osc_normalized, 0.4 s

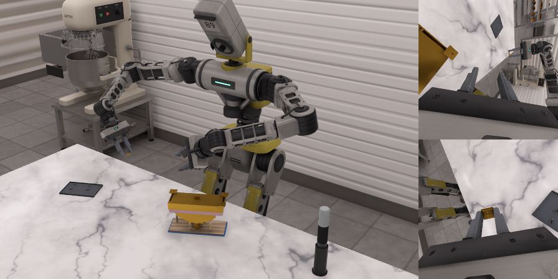R 386 -289 126, 0 57 -82, 96 -23 -16, 25. L 444 65 215, 0 -80 -59, -41 -54 73, 44. Base. Camera 1642 1181 1031, -71 -58 -41, -63 78 -2

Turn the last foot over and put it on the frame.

[0.049, 0.539, 0.261, 0.504, -0.116, 0.103, 1.00, -0.143, -0.007, 0.129, -0.620, 0.382, 0.164, 0.21, 0.000, 0.000, 0.000]
